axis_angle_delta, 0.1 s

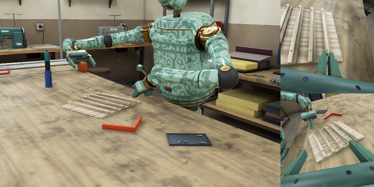R 534 -277 166, 0 92 -40, 100 0 0, 110. L 419 51 55, 7 -78 -63, -100 -9 0, 6. Base. Camera 1206 1175 439, -57 -78 -26, -81 58 2

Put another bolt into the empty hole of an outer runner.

right position: 0.0 0.0 0.0; gripper: 11.0
left position: 0.0 -0.5 -0.1; gripper: 0.0
base: 0.0 0.0 0.0
